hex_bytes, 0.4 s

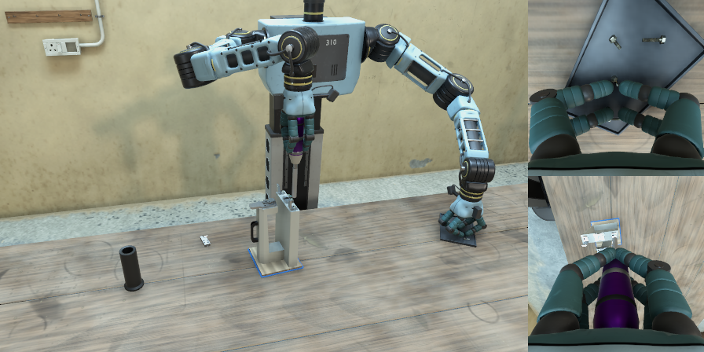R 74 360 840, 1 100 0, 21 0 -98, 0, tips 20 -6 129, 19 5 131, -19 10 129, -19 -11 130. L 586 715 989, 0 100 1, 98 0 20, 5, tips 19 11 109, 19 -11 109, -19 -10 108, -19 10 108. Base. Camera 709, 0 46 89, 100 0 0

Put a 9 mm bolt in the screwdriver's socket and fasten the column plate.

800800800800800800FFF800800800800800800800800800800800800800800800800800800FEC8007BA8028008347FA8008397FD8007CA7FF800800800
